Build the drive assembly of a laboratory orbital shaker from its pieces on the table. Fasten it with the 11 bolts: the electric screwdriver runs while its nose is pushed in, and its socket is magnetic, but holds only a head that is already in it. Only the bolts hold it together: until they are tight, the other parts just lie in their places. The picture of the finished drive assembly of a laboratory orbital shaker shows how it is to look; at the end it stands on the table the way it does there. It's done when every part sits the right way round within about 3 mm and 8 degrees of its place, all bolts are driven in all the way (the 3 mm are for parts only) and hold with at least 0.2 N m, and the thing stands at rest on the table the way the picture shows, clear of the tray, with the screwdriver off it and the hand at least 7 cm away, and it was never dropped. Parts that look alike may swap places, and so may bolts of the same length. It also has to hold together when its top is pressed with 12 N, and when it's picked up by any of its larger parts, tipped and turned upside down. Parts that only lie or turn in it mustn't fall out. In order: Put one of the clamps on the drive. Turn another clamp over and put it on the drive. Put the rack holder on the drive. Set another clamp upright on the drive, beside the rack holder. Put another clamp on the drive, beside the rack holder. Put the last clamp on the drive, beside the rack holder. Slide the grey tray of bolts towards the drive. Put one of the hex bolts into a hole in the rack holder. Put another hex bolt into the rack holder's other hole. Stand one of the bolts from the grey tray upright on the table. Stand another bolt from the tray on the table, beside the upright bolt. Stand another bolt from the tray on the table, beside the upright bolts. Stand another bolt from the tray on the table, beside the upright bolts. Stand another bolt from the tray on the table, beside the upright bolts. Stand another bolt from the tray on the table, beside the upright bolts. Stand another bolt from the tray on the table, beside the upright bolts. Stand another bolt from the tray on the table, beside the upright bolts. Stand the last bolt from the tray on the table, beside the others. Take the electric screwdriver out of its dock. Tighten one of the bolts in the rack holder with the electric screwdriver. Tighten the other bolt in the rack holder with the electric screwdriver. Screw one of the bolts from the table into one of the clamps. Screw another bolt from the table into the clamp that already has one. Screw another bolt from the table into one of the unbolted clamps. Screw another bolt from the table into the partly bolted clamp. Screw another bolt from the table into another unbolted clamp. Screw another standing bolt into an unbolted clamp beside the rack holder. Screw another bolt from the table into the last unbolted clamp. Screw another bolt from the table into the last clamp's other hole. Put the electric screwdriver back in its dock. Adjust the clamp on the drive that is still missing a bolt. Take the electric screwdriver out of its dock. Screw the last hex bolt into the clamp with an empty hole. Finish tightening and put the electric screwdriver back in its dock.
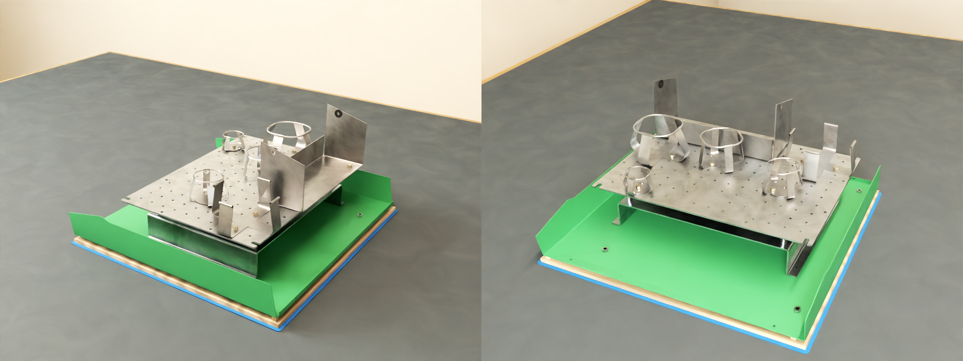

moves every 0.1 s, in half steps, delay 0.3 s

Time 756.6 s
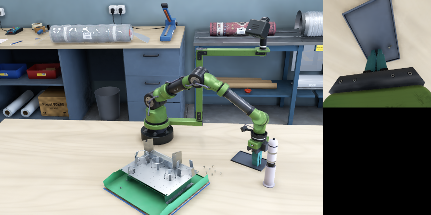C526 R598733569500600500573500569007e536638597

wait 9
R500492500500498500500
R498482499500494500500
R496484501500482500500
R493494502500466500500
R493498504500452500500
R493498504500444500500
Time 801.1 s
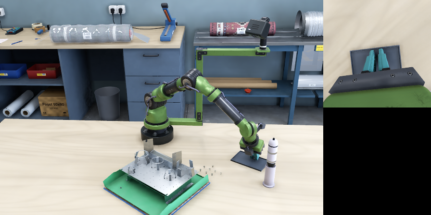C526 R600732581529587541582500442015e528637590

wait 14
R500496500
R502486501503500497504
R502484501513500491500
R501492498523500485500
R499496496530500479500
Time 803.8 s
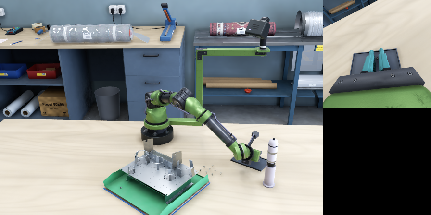C526 R600728580549551571582500443015e518653574

hold
hold
hold
hold
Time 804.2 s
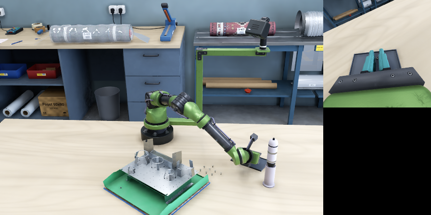C526 R600728580551545573582500443015e517657572

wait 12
R500500500500500500496
R499502502500502500500
R497506505500504500500
R497510505500504500500
R498514501
R500512500
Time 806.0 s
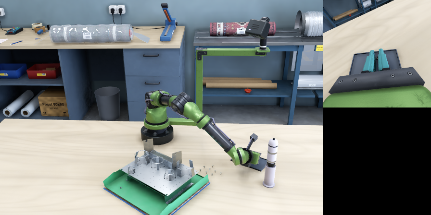C526 R599728580551545573582500442011e516657572

hold
hold
hold
hold
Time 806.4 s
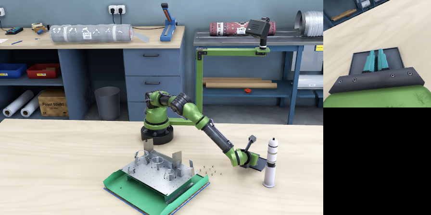C526 R599730581553545572581500441011e516657571

hold
hold
hold
R500500500500500500489
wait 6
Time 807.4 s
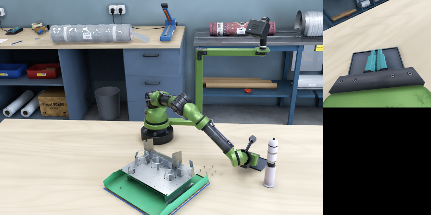C526 R599731581553545572581500441007e516657571

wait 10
R500492500
R498478499
R493462496495500503500
R480452490485500510500
R464460486474500520500
R453482483464498526500
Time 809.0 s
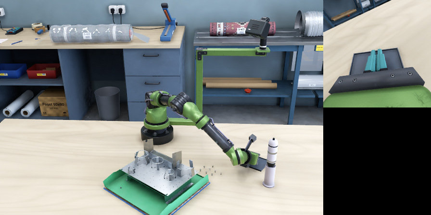C526 R599728581553545572581500441006e516656571

R441502480456498532500
R428510475448498538500
R418510472442500540500
R415508469439500542500
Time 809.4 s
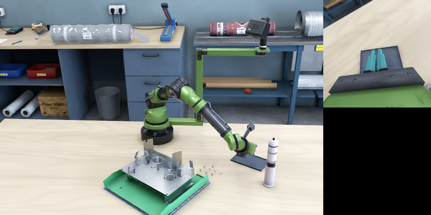C526 R592721578546564562581499441006e513640578

R415506469439498542500
R419504470442498540500
R429504473447500535500
R441510480456500532500e516484548
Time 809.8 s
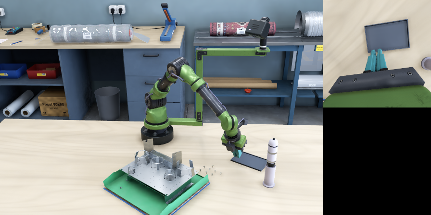C526 R575723572523593529581498442006e514623595

R458524487467500524500
R475538491480500513500e517510498
R488544497490500506500
R494536498
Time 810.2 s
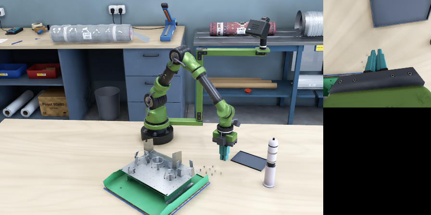C526 R560724566497600492582498443006e517615609

R499524502
hold
R500502500
hold
